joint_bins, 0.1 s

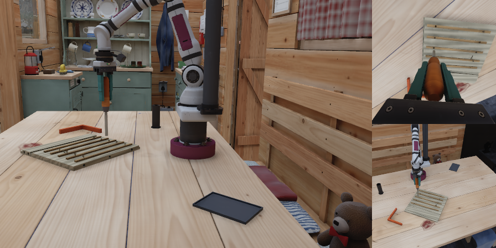R joints 17 13 113 -17 64 7, 327 -100 955, 0 0 -100, 66 75 0, 30. Camera 188 1221 1149, -13 -97 -22, -99 12 2

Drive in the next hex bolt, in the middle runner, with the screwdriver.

128 128 128 128 128 128 0
